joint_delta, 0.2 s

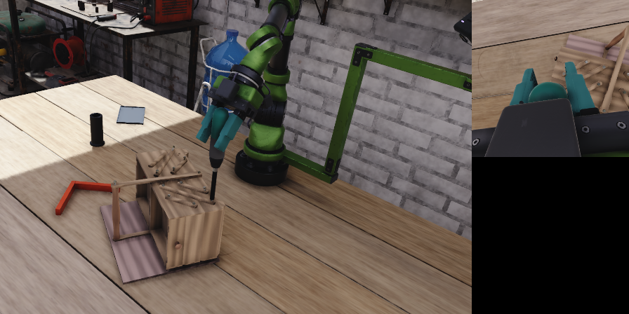R joints -26 -1 0 103 -35 52 22, 432 144 317, 62 1 -79, 1 -100 0, 37. Camera 1016 626 708, -71 -51 -49, -63 77 12

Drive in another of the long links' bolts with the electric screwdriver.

R501502500508502489507490
